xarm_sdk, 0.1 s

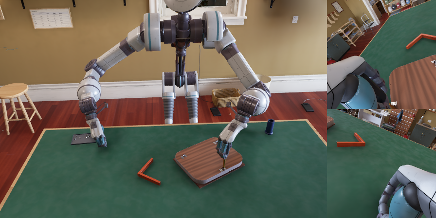R 542 -486 772, -5 23 -97, 99 12 -2, 0, tips 24 49 133, 28 65 135, 8 55 83. L 790 155 906, 0 -1 -100, -72 69 -1, 22, tips 24 -37 153, 34 -79 154, 8 -80 154. Base. Camera 1793 -144 1795, -85 0 -53, 2 100 -3
right.set_servo_cartesian([541.7, -486.0, 772.1, -178.6, -13.3, 96.6])
right.set_gripper_position(0)
right.move_thumb(24.2, 49.2, 133.0)
right.move_index(27.8, 64.9, 135.4)
right.move_middle(8.5, 55.0, 82.9)
left.set_servo_cartesian([789.6, 154.6, 906.2, -179.6, -0.8, -133.8])
left.set_gripper_position(155)
left.move_thumb(24.0, -37.1, 152.9)
left.move_index(33.9, -78.8, 154.4)
left.move_middle(8.2, -79.7, 154.2)
base.move(0.0, 0.0, 0.0)

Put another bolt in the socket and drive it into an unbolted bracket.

right.set_servo_cartesian([541.9, -485.9, 772.1, -178.6, -13.3, 96.6])
right.set_gripper_position(4)
right.move_thumb(25.1, 53.1, 130.8)
right.move_index(27.9, 64.0, 134.5)
right.move_middle(8.4, 54.3, 82.7)
left.set_servo_cartesian([790.5, 154.4, 905.2, -179.7, -0.9, -133.8])
left.set_gripper_position(49)
left.move_thumb(24.7, -63.1, 143.9)
left.move_index(31.6, -65.9, 150.4)
left.move_middle(8.2, -66.6, 148.6)
base.move(0.0, 0.1, 0.0)
